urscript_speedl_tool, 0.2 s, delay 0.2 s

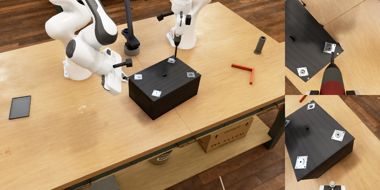R -76 762 854, 68 71 18, 4 22 -98, 2. L 175 681 1120, -3 100 1, 9 0 100, 36. Camera 998, 0 71 70, 100 0 0

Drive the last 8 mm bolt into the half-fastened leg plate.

speedl(in_tool([0.000, 0.000, 0.000, 0.00, 0.00, 0.00]), a=5) # right
rq_move(245) # right
speedl(in_tool([0.000, 0.000, 0.000, 0.00, 0.00, 0.00]), a=5) # left
rq_move(254) # left
